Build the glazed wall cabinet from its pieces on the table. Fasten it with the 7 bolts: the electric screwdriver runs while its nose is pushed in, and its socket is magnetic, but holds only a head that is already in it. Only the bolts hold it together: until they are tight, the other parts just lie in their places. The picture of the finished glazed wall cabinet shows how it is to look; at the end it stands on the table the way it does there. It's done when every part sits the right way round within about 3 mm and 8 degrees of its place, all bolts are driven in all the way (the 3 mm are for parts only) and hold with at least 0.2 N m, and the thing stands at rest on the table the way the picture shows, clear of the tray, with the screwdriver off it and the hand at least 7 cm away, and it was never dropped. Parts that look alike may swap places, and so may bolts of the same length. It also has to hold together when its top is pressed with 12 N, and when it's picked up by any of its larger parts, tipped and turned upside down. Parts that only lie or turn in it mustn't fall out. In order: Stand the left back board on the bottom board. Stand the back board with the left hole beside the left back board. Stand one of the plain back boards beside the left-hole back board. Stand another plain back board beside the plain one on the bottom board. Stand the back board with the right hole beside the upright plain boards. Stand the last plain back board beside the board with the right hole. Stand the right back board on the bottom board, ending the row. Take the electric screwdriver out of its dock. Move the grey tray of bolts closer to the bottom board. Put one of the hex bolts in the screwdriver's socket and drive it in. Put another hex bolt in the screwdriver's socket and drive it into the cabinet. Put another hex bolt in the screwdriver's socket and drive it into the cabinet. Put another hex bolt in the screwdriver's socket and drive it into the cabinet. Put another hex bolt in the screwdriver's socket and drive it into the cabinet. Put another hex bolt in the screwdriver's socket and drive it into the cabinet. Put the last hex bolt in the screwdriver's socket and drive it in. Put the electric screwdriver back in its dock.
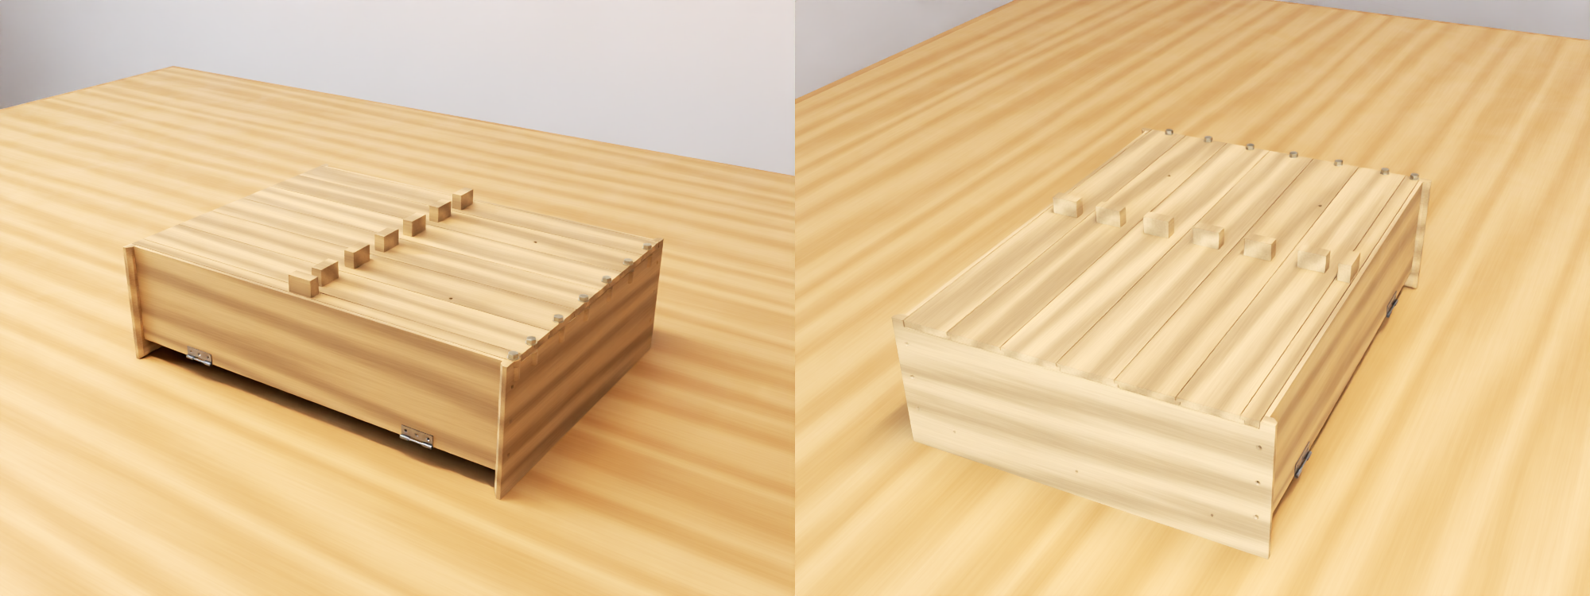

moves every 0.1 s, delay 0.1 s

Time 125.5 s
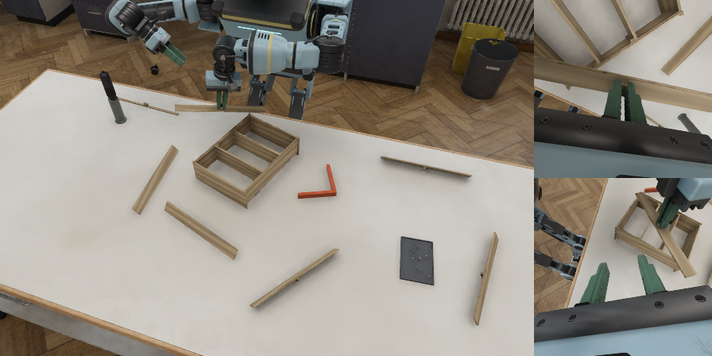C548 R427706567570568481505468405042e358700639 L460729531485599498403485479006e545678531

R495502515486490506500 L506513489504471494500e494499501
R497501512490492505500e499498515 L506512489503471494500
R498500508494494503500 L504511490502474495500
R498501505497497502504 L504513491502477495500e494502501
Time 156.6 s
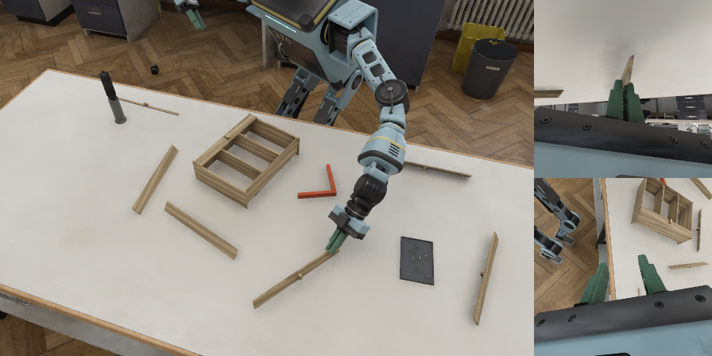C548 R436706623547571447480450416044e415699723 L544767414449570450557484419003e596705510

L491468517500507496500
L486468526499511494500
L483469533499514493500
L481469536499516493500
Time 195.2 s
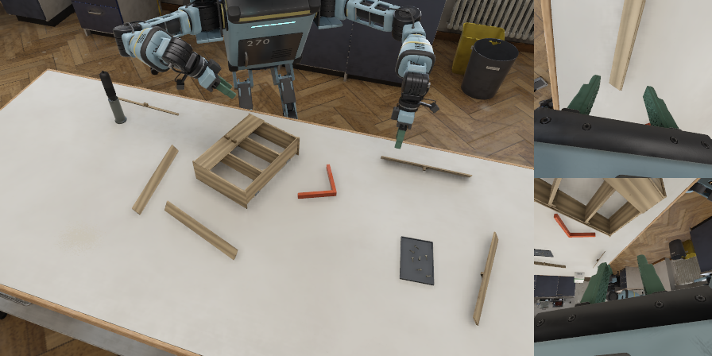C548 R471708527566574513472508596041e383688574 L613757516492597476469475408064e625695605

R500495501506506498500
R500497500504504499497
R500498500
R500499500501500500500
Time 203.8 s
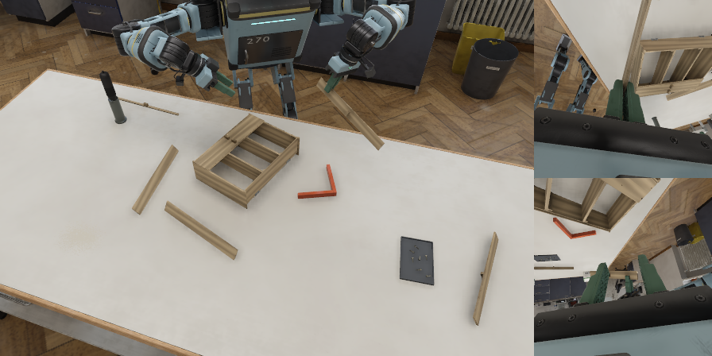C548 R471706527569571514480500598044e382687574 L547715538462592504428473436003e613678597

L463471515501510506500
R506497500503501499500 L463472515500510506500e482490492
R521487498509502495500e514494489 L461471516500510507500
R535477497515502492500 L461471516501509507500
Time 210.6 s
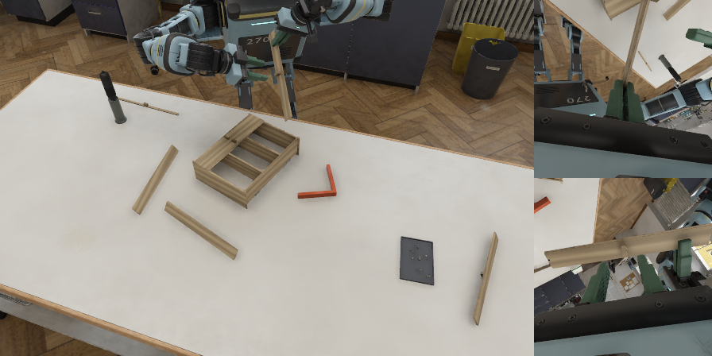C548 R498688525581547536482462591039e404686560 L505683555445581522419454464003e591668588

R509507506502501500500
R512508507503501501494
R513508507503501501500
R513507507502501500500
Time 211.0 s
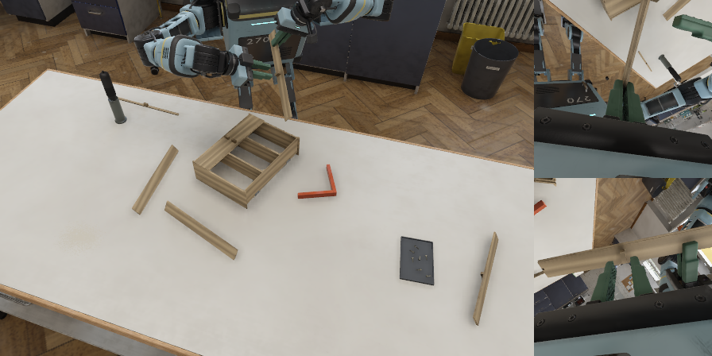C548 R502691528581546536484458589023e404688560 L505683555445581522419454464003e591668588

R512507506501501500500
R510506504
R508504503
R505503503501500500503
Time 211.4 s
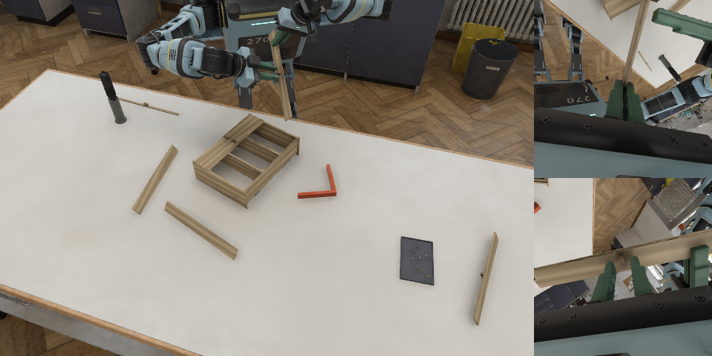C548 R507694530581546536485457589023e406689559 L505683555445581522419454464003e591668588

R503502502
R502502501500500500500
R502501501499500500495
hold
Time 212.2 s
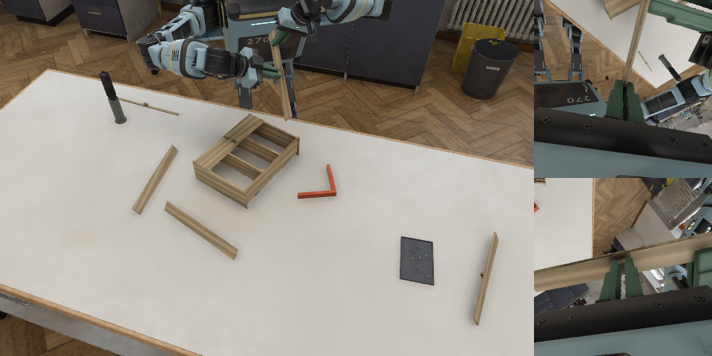C548 R509695531582546536485457589007e406689559 L505683555445581522419454464003e591668588

hold
hold
hold
hold
hold
hold
L500500500499500500500
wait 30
L500500500500500500520
hold
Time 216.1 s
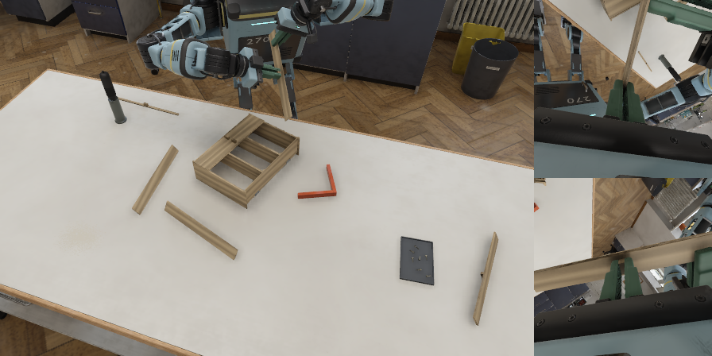C548 R509695531582546536485457589006e406689559 L505683555445581522419454464003e592668588

hold
hold
L500499499
L504493498
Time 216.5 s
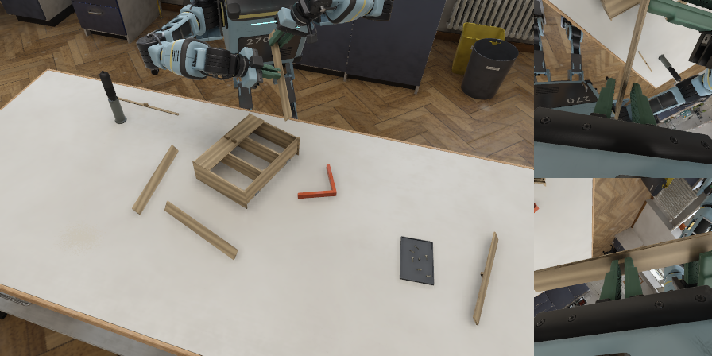C548 R509695531581546536485457589006e406689559 L505683555445581522419454464023e592668588

L510487496
L518481494500500499500
R499500500499499500500 L526480492500500497506
R497503498494497500500 L535493490500499493500e506491507
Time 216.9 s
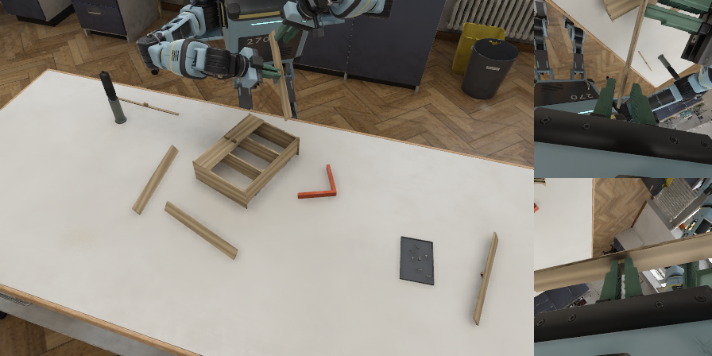C548 R509695531581546536485457589006e406689559 L511677553446581522418455464023e592666589

R495508497488494501500 L543509488499498488509
R493513495481490501500 L547520488499498485500
R491516494475486501500e502497499 L547524489499498484506e513500507
R489517493474483502500 L547526490499498484500
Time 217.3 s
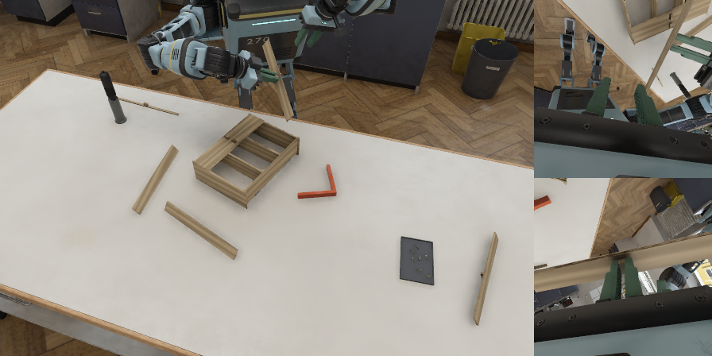C548 R506699530577554534474478594006e407690559 L530681548461590520412470463042e595664591

R488517494474482502500 L548526492498497484506
R489518493475481502500 L548527491498497484500e516502508
R489518493476480503500 L548525490498497484506
R489517493476479503500 L547524490497497484500e512501508
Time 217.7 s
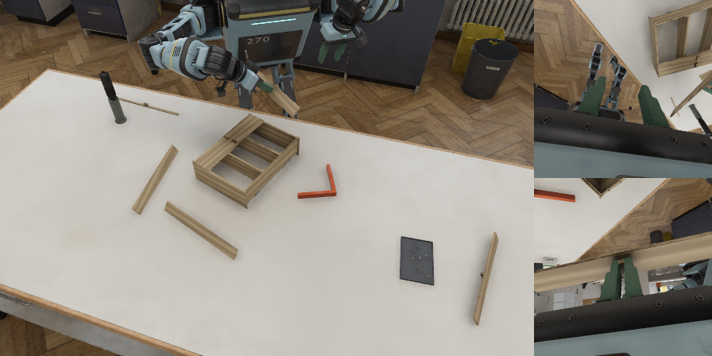C548 R501706527566569530448512585006e408689558 L551693544482597516409490459054e602665594

R488517493477479503500 L546524491497497485506e511496510
R488516493478478504500 L546521491497497485500
R489516493479477504500e503496499 L543519491497498486503e509499507
R489518493480476505500 L535518492498498488500
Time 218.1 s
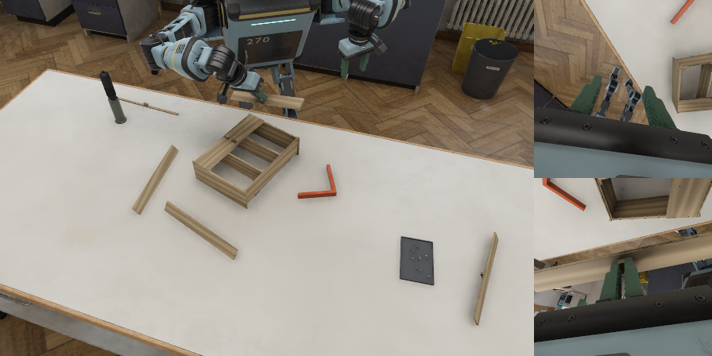C548 R496714524553581524423534555006e409689558 L571703540504599512411509455063e607665598

R489516492481475506500 L526512494498498491500
R488517492483474506500 L517508497498499494500
R489517493484474506500 L511505498499500496500
R488517492485474507500 L505503499
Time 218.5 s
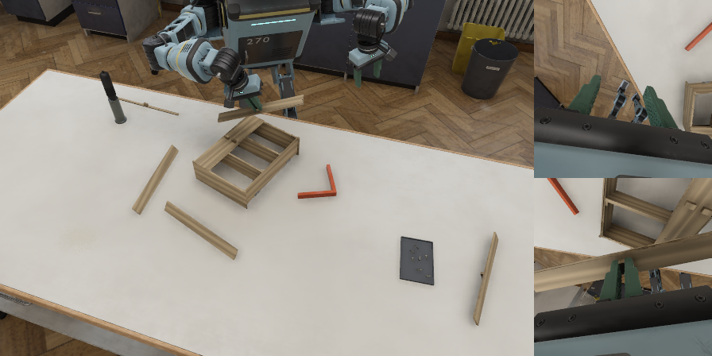C548 R491722520538591518408536511006e411689557 L582708538516598509414518453063e610666600

R488516492486473507500e504498499
R488516492487472508500
R488516492488472508500
R488517493490471509500
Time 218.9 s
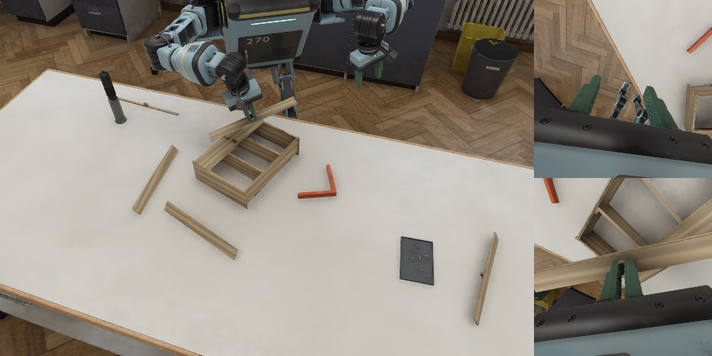C548 R486729517521597510409523466006e413689556 L582708538517598510414519453063e610666600

R488516493491472509500
R490513494492475508500
R491512495494479508500e503498499
R492514496496484506500
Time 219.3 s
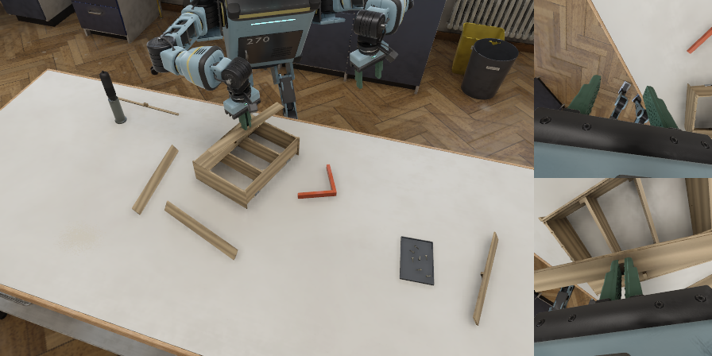C548 R481735514506600503428506431006e415691556 L582708538517598510414519453063e610666600

R494515496498488505500
R497515498499493503500
R500515499
R500511500
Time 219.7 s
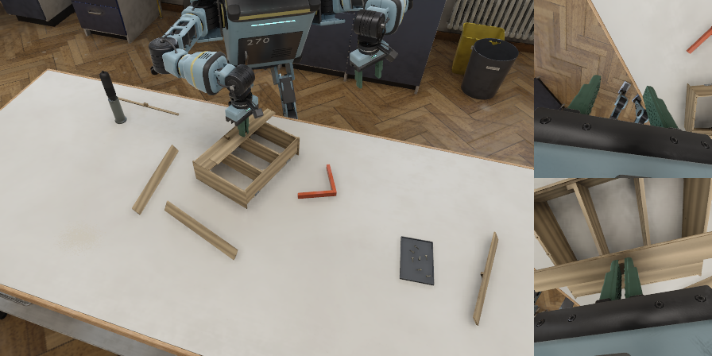C548 R479742513499600501440500420006e415692555 L582708538517598509414519453063e610667600

R500506500
R500504500
hold
R500501500
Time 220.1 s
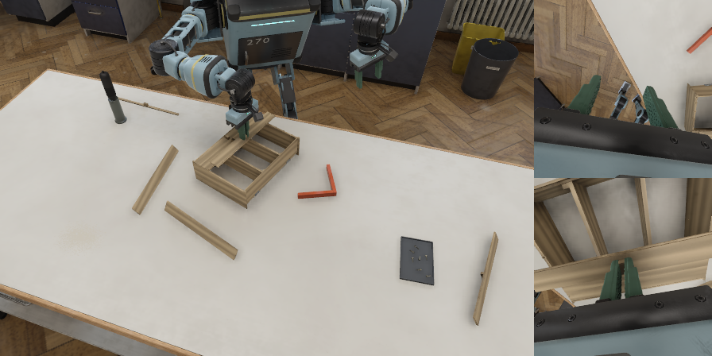C548 R479745513500600500439500420006e415694555 L582708538517598509414519453063e610667600

R500501500
hold
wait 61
R500501500
R498507501
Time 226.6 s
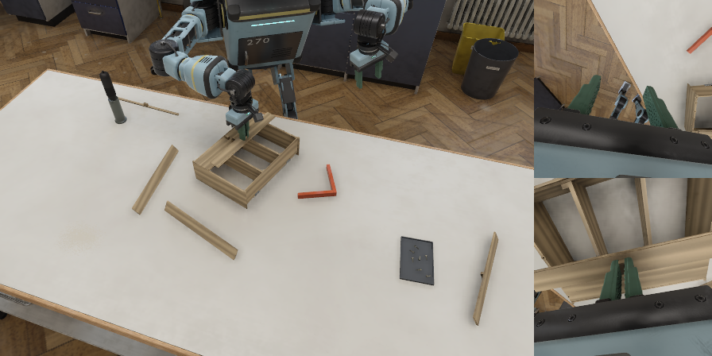C548 R479745512500600500439500420006e415694555 L582708538517598510414519453063e610667600

R497513502
R497514502
R497513502
R497513503
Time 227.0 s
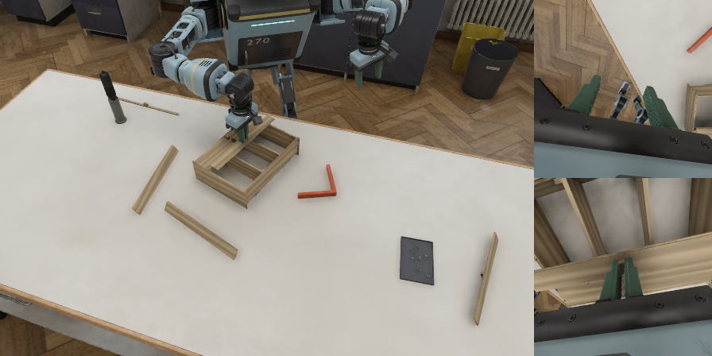C548 R478750513500600500439500420006e414696556 L582708538517598510414519453063e610667600

R497513502500499501500e497502501
R498510501 Le501497501
R498506501
R499504500
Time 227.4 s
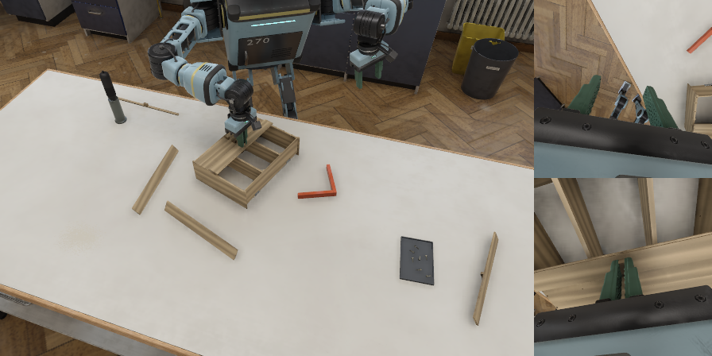C548 R477755514499600501440500420006e413697556 L582708538517598510414519453063e610666600

R499506500
R500502499
hold
R500500501
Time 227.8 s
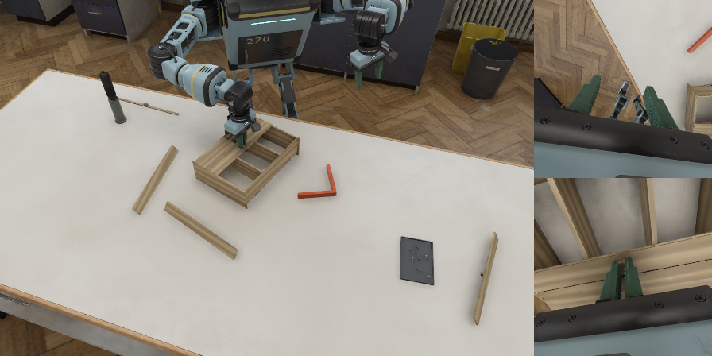C548 R476757514499600501440500420006e413698556 L582708538517598510414519453063e610666600

R499500501
R499500501
R499500501
hold
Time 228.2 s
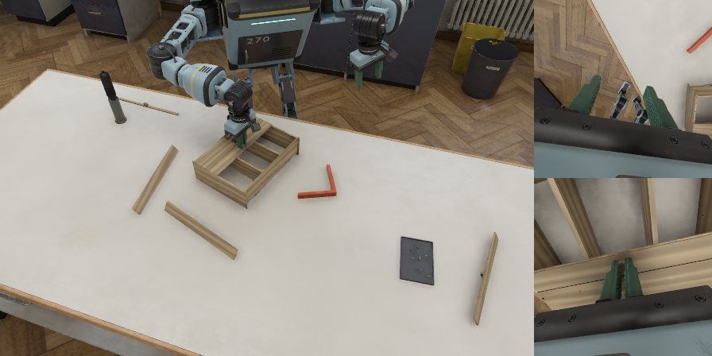C548 R476757514499600500440500420006e412698556 L582708538517598510414519453063e610666600

R500501500
hold
hold
R500501500
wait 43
R500501500500500500515
hold
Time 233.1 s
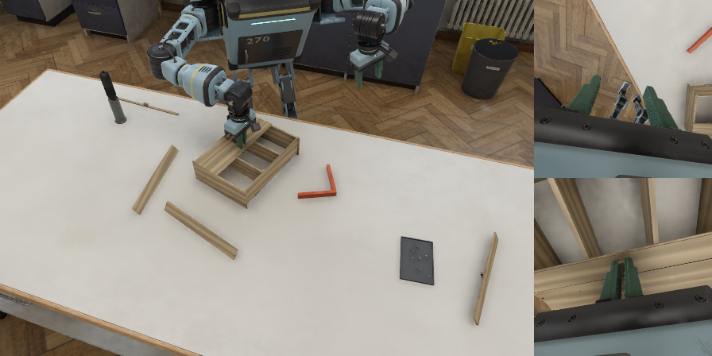C548 R476757514499600500440500420006e412698556 L582708538517598510414519453063e610666600

hold
hold
R500499500
R500493500
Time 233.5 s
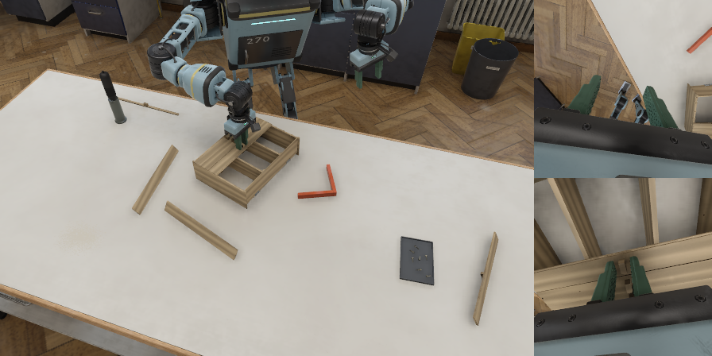C548 R476757514499600500440500420021e412698556 L582708538517598510414519453063e610666600

R499485500500501500500
R499475502500506498500
R499469504501512496503
R498470504502519494500
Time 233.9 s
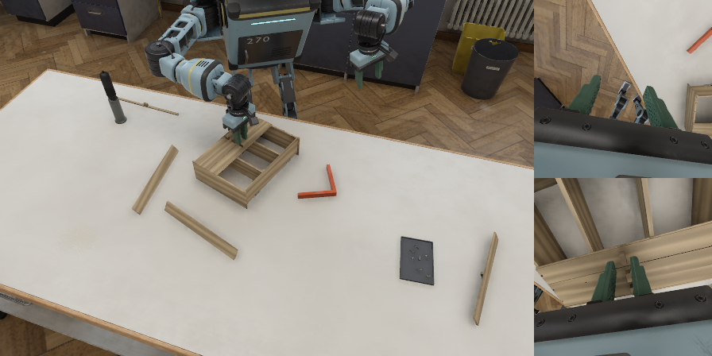C548 R476749515501600501435501424023e411695557 L583708538517598510414519453063e610666600

R498476505503525492500
R497481505505527491500
R497483506506527491504
R498484506506528492500
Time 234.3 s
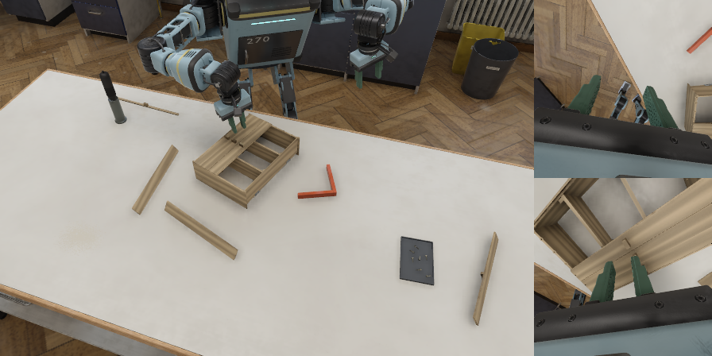C548 R475739517514599503413514453029e405693559 L582708538517598510414519453063e610666600

R499484506507528492500
R499483506509527492500e486496507
R498483506510527492505 Le500500501
R498483506510527492500
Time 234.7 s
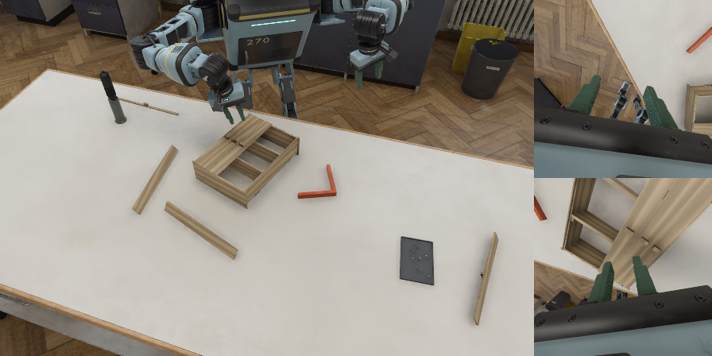C548 R474732520527596506404528495033e399692562 L583709538517598510414519453063e610667600

R499482506511526492500
R498487506513525493500
R498483504513525493504
R498483505514525493500
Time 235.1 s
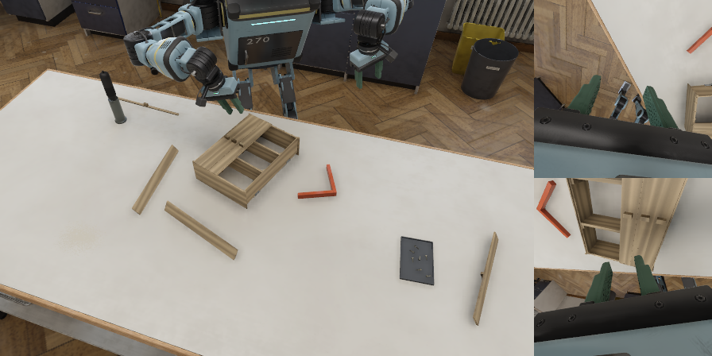C548 R473724522541591509414535537038e393691565 L582708538517598510414519453063e610666600

R497483506515525493500
R498483506516524493500
R498482506517523493504
R498483506518523494500
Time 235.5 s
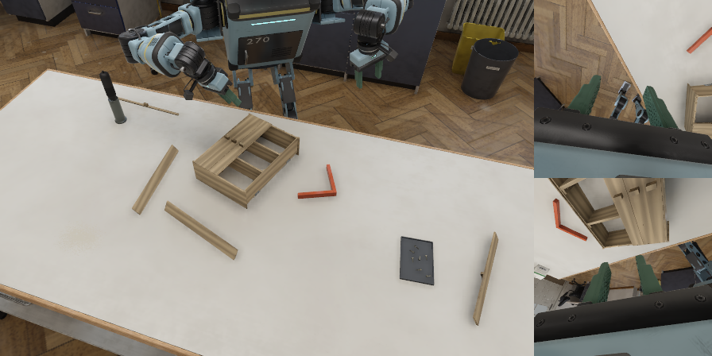C548 R472716525554583511439530573042e388691569 L582708538517598509414519453063e610666600

R497483506518522494500
R497485505517519494500
R497487504515516495500
R498490503512513497500
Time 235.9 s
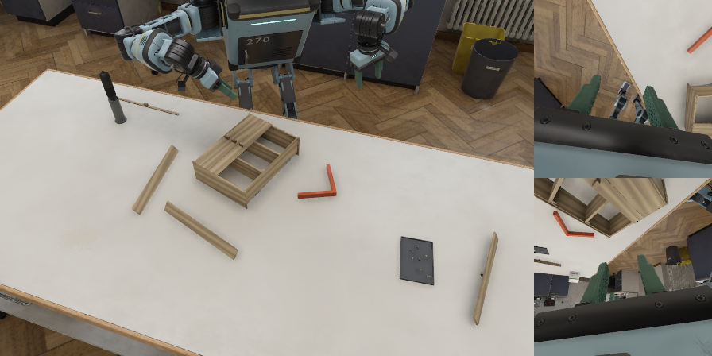C548 R471709527565575513467512594041e384691572 L582708538517598509414519453063e610666600

R499492502509509498505
R500495501506505498500
R500497500504504499497
Re498496502
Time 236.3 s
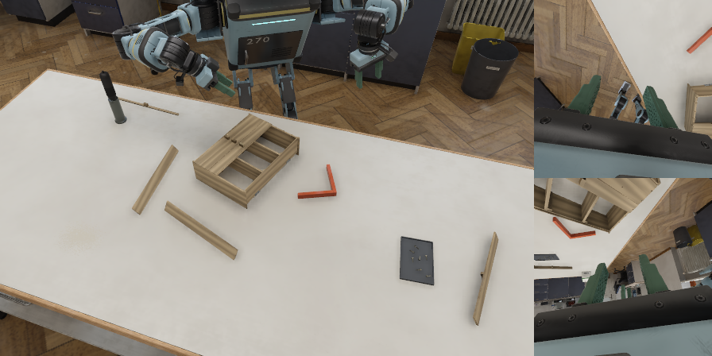C548 R471706528569571514480501598045e382690574 L582708538517598510414519453063e610666600

hold
hold
hold
hold
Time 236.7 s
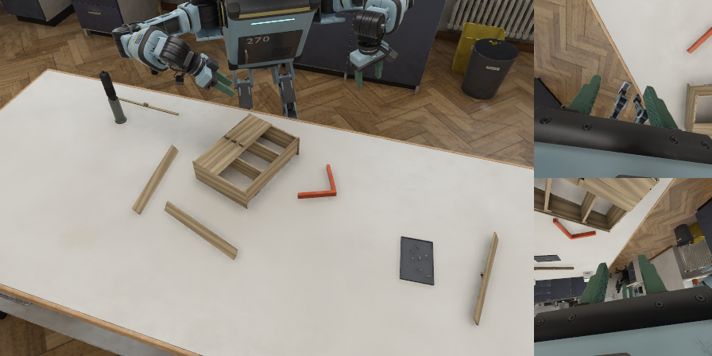C548 R471706528569571514481500598044e382689574 L582708538517598510414519453063e610666600

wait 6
B500499496
B500496486
B500491474
B499487463
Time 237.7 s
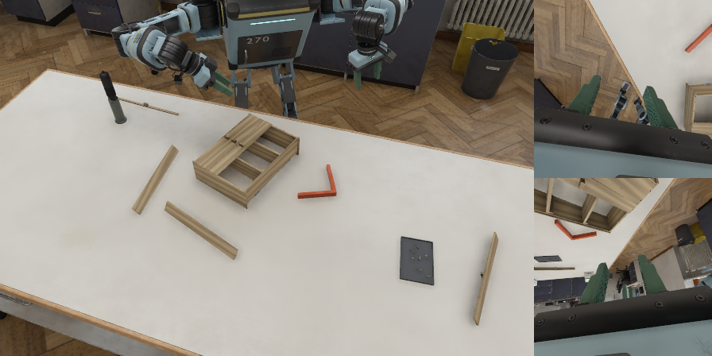C548 R468706528569571513482500598044e380689576 L580708536517598509413519455063e608666598

B499485454
B499482445
B499479437
B498477431
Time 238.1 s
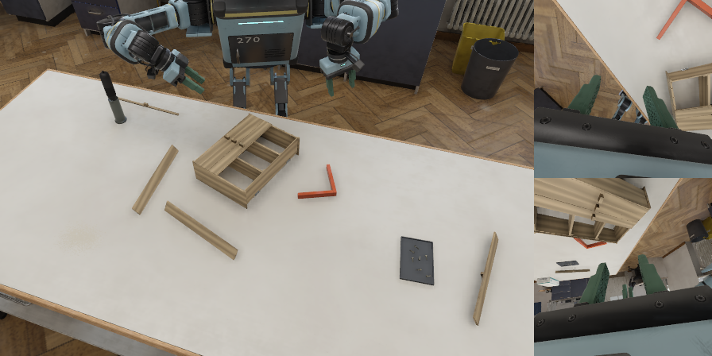C548 R443706533570571503496500600044e362689592 L555708526518598507408519467063e591666582

B498476427
B498475424
B498475423
B498475423
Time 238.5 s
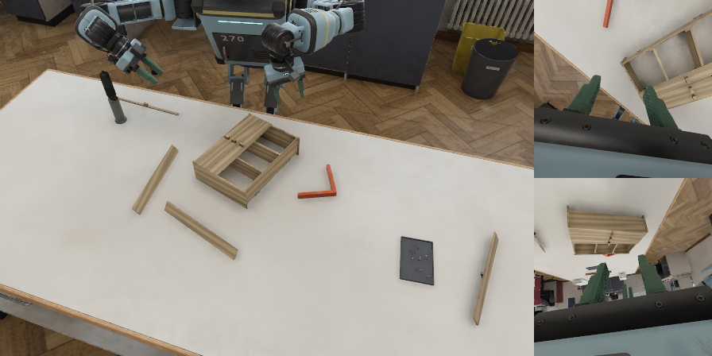C548 R404706547569571487518500598044e339689623 L512708515519598503403519488063e560666563

B498476425
B498477430
B498479436
B498482443
